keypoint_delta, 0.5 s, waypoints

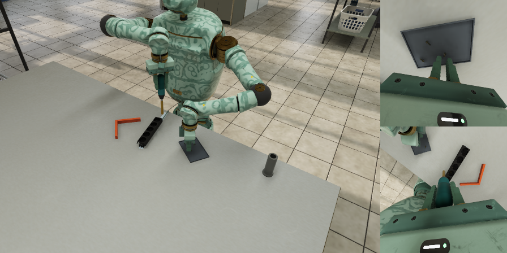R -112 585 999, 0 100 0, -92 0 -39, 32. L 16 837 872, -1 100 -1, 3 -1 -100, 13. Base. Camera 866, 2 63 77, 100 -3 0

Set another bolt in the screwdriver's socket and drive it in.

R500499500490500497509500504 L500514500
